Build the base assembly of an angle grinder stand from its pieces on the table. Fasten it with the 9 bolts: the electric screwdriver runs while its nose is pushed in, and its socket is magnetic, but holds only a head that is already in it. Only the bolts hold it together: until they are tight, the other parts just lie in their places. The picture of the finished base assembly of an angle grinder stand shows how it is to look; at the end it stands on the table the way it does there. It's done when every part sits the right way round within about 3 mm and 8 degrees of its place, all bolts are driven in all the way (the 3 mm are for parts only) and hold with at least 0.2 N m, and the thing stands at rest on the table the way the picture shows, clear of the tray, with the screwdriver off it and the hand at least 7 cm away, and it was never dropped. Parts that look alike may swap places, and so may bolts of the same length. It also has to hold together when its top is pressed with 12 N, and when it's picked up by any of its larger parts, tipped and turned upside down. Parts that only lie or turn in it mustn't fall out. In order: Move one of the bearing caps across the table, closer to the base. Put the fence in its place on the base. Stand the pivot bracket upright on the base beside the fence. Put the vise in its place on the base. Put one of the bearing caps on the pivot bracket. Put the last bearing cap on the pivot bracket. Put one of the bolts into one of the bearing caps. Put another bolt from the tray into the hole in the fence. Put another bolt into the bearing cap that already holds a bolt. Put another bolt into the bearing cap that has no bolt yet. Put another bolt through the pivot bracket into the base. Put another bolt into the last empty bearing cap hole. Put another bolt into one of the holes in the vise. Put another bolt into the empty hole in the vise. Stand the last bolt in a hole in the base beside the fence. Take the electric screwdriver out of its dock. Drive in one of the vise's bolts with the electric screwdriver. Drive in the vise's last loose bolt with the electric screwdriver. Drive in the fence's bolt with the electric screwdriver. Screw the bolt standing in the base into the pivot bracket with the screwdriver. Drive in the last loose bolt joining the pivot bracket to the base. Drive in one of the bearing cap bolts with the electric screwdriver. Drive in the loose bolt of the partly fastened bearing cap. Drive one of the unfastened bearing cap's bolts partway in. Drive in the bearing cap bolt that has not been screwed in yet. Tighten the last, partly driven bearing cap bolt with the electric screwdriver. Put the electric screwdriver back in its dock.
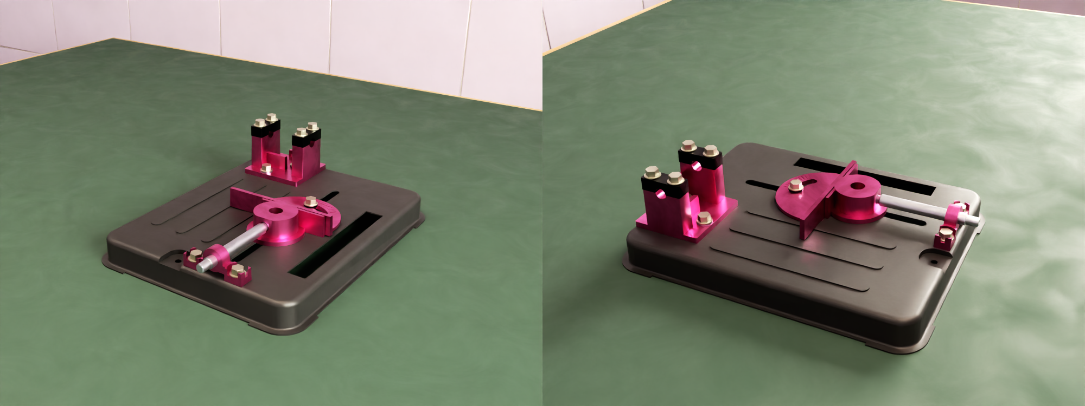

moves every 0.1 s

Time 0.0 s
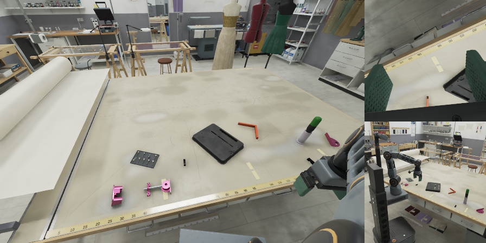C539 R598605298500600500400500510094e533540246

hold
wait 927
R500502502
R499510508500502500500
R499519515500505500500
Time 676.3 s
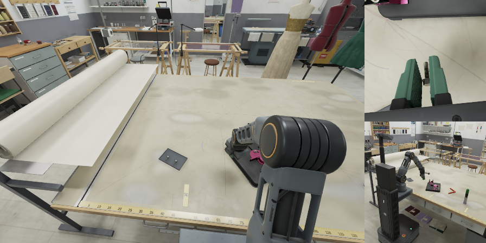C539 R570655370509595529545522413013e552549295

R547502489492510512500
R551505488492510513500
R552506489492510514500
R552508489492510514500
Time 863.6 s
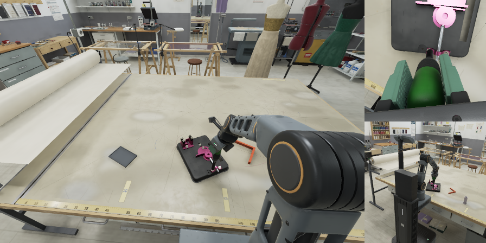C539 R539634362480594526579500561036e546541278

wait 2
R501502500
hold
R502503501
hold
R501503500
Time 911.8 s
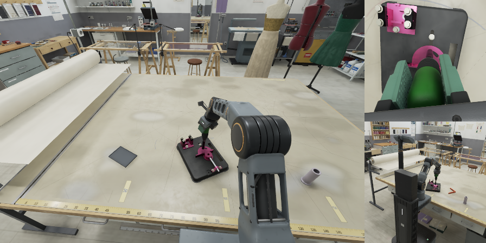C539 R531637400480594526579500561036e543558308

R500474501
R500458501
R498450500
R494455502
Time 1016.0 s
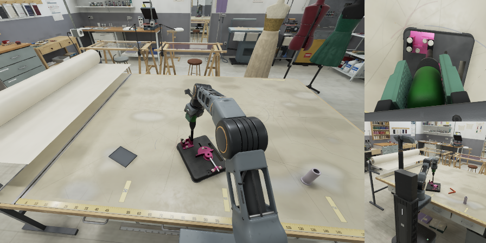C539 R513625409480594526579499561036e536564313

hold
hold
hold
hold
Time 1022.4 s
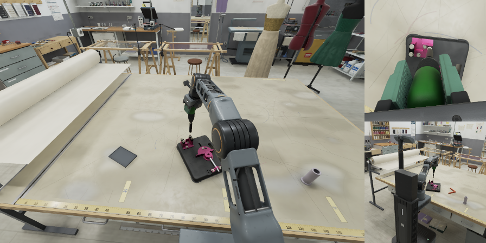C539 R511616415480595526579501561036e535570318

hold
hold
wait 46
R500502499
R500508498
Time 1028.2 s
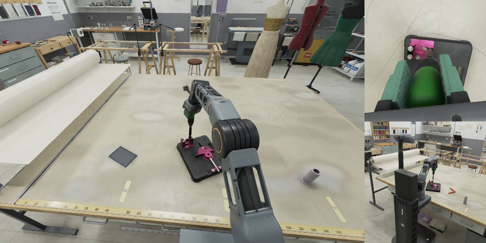C539 R511623414480594526579500561036e535570318

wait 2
R501502500
hold
R502502500
hold
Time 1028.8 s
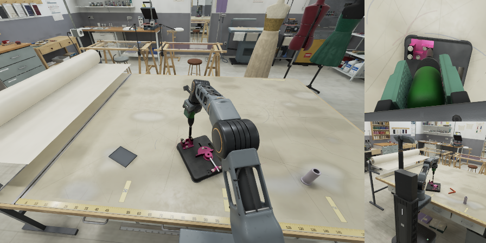C539 R511623414479594526579500561036e535570318

hold
R501502500
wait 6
R501504500
R501505500
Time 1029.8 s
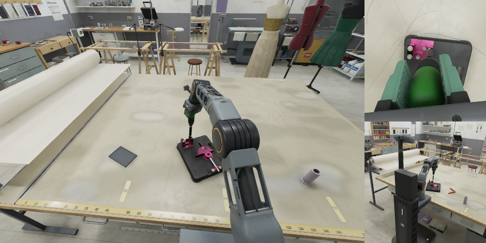C539 R512623414479594526579501561036e535570318

hold
R501505500
hold
R500505500
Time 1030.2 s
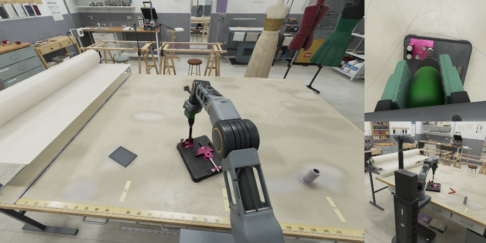C539 R512623414479594526579501561036e535570318

R500505500
R500506500
hold
R501502500
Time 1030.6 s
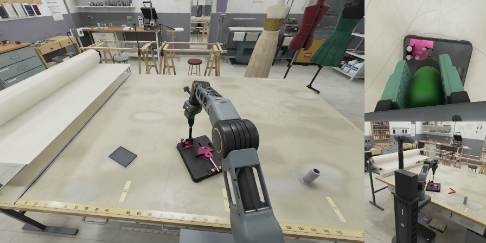C539 R512624414480594526579500561036e535570318

R501504500
hold
R500505500
hold
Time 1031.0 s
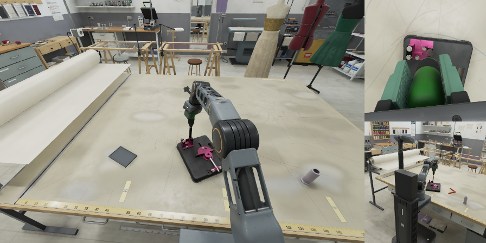C539 R512625414479594526579501561036e535570318

R500505500
hold
hold
hold
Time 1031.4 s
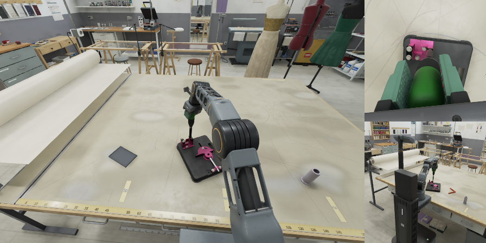C539 R512625414479594526579500561036e535570318

hold
hold
hold
hold
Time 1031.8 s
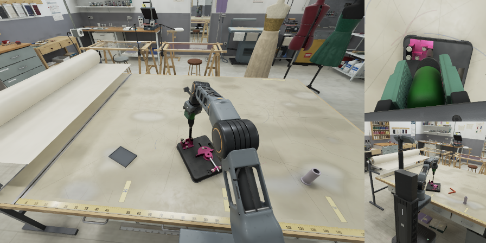C539 R512625414479594526579500561036e535570318

hold
hold
R501504500
hold
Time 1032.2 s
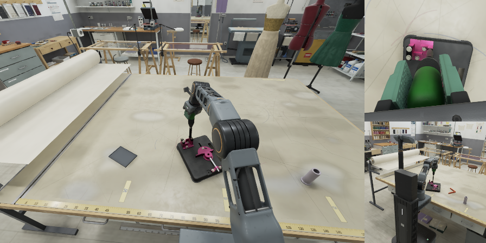C539 R512625414479594526579501561036e535570318

R500505500
R500505500
hold
hold
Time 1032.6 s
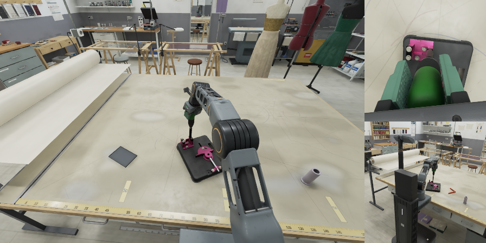C539 R512625414479594526579500561036e535570318

R501505500
hold
R500505500
R500505500
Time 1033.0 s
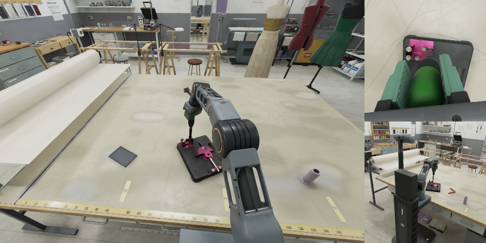C539 R512626414479594526579501561036e535570318

hold
hold
R501505500
hold
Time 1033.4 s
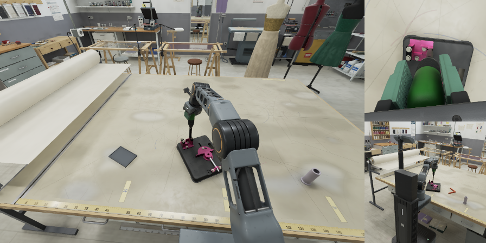C539 R512626414479594526579500561036e535570318

R500505500
R500505500
hold
R501506500
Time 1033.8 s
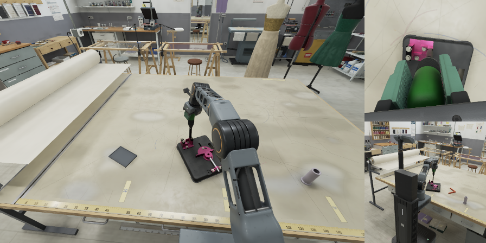C539 R512626414479594526579500562036e535570318

hold
hold
hold
hold
hold
hold
hold
hold
R500506500
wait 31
R501505500
R500499501500500500500
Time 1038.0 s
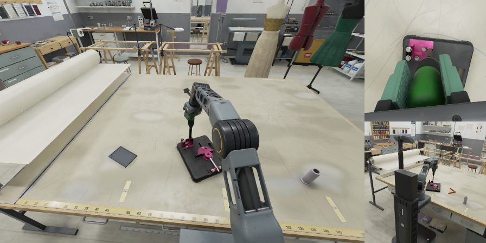C539 R512626414479594526579500561036e535570318

R500490501502500500500
R500477501505500500500
R500461502508500501500
R500449502511500501500
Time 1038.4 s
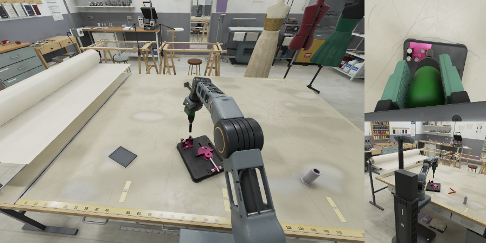C539 R512615415479592533579496561036e535567315

R500448498509500501500
R503465491
R506489485499500500500
R506520486494500499500
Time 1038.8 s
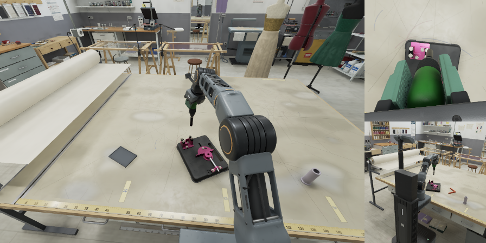C539 R513605411478590537579494561036e537560309

R502539492491500499500
R501543496491500499500
R501535497492500499500
R501518498
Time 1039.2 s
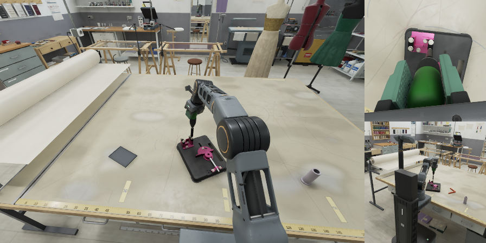C539 R514621409480594526579500561036e536563312

R500506499
hold
hold
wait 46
R501501500
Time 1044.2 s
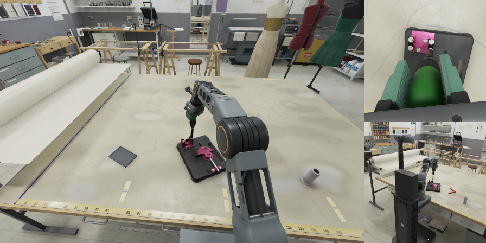C539 R513622409480594526579500561036e536564313

R502503500
R502505499
R501505499
R500505499
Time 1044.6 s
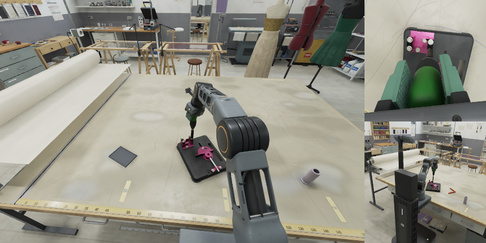C539 R514624409480594526579500561036e536564313

R500507500
hold
hold
R499505500
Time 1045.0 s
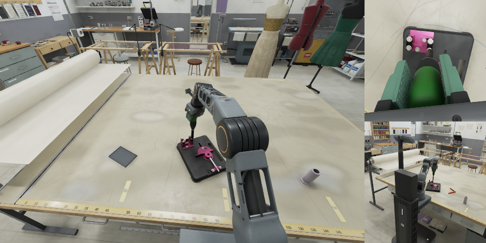C539 R514624409480595526579500561036e536564313

hold
hold
hold
R500506500
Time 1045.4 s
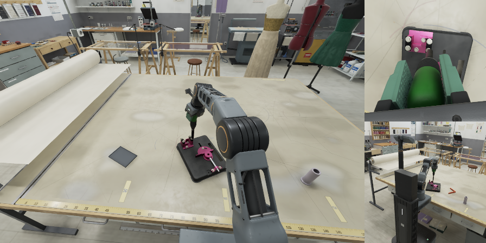C539 R514624409481595526579499561036e536564313

hold
hold
hold
R500505500
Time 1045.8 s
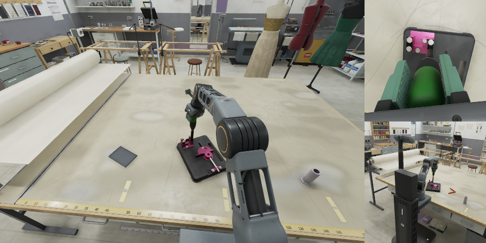C539 R514625409480594526579501561036e536564313

R500503500
R500504500
hold
R500504500
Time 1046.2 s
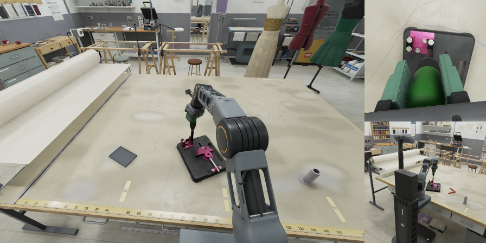C539 R514625409480594526579500561036e536564313

R500505500
hold
R500505500
hold
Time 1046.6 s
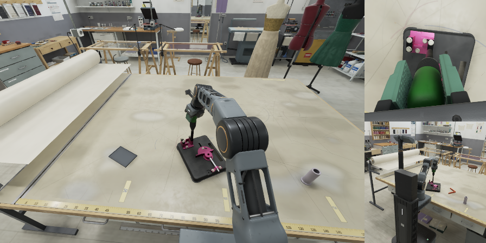C539 R514626409480594526579500561036e536564313

R500505500
hold
hold
R500505500
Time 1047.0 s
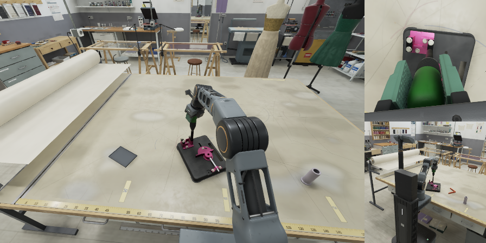C539 R514626409480594526579500561036e536564313

hold
R500506500
hold
hold
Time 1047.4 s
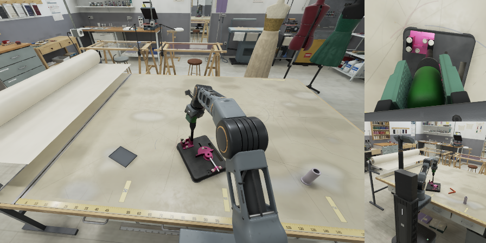C539 R514626409480594526579500562036e536564314

hold
R501505500
hold
hold
hold
R500506500
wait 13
R500504500
R500498500
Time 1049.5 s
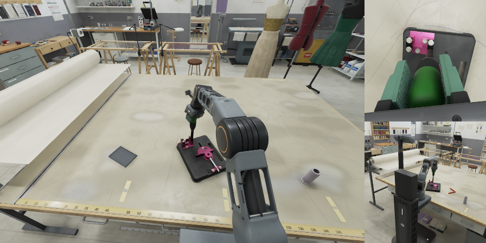C539 R514626409480594526579500561036e536564314

R502490499
R508482497
R518473493
R532473486499501499500
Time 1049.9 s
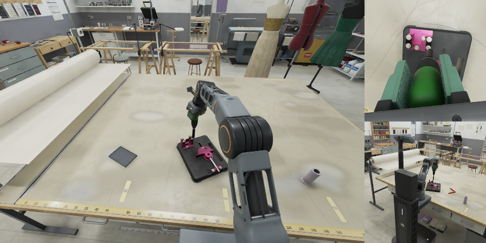C539 R517620407480594526579500561036e538562311

R542478483500502499500
R549483481500503500500
R552487481500503500500
R553490480499503500500
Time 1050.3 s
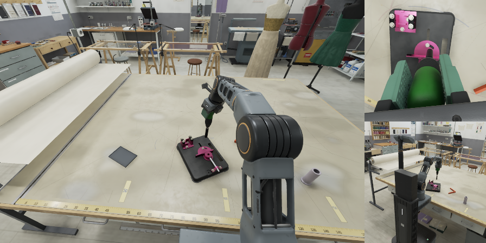C539 R536613400481594527581500558036e545554303

R551491481
R550491481500502499500
R549492482500503499500
R550492481500503500500
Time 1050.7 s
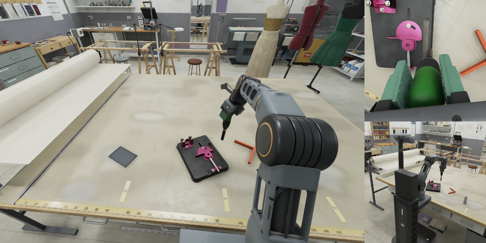C539 R557610392482595527583500555036e552550296

R552492481500503500500
R551492480
R549492479499502499500
R549492479499503500500
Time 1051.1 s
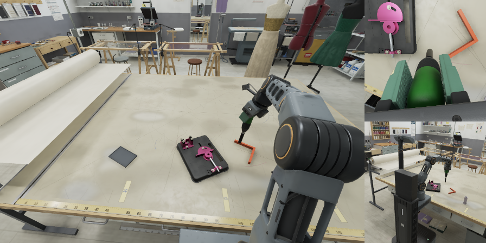C539 R576607385483594528585500553036e558548291

R551491479500503500500
R550492480500503500500
R550492481
R550492482500502499500
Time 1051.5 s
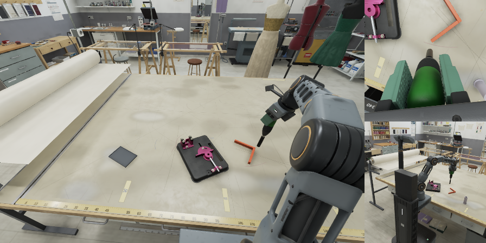C539 R599603375484595528587500549036e564548289

R551491482500503499500
R551490482500503500500
R549491482500503500500
R550492482
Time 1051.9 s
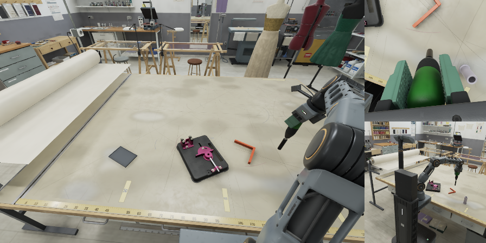C539 R620600367485595529589500546036e573551289

R550492480500502499500
R552495481500503500500
R553499482500503500500
R551505483500503500500
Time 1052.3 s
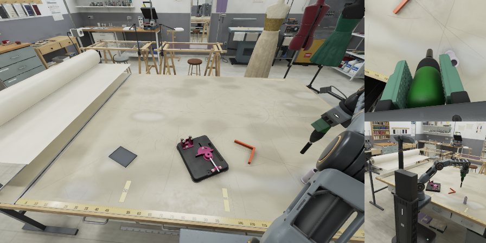C539 R639598360486595529590500543036e585559290

R548511482
R542521483500502499500
R536532486499502499500
R525542491
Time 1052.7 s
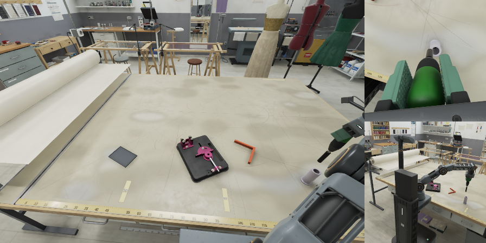C539 R660607353487595530592500540036e597570291

R515549495500501500500
R505553498
R500552499
R498547499
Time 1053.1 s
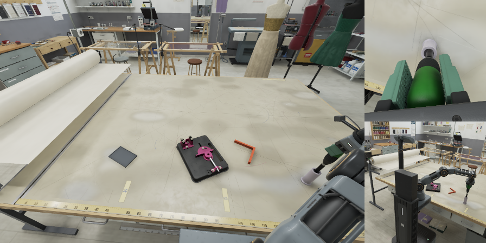C539 R664626351487595530592500539036e599573291

R499541499
R499531499
R499520500
R499509500
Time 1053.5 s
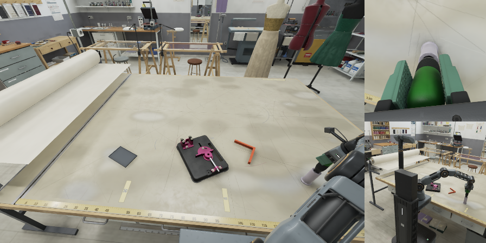C539 R664642351488595530592500539036e601575292

hold
hold
hold
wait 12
R500500500
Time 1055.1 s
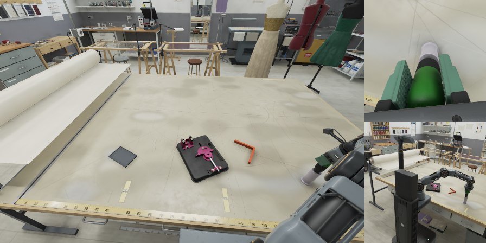C539 R664643351488595530592500539036e601575292

R500501500
R500502500
R499503500500500500515
hold
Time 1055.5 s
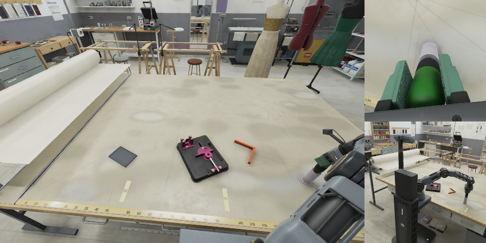C539 R664644351488595529592500539036e601576292

hold
R500501500
hold
hold
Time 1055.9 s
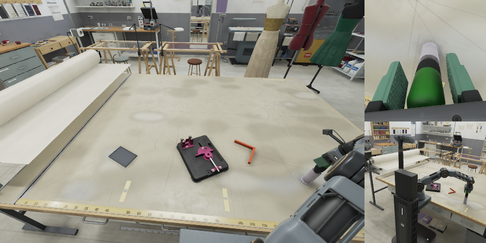C539 R664644351488595529592500539051e601576292

hold
R500496499
R501490497
R502483495
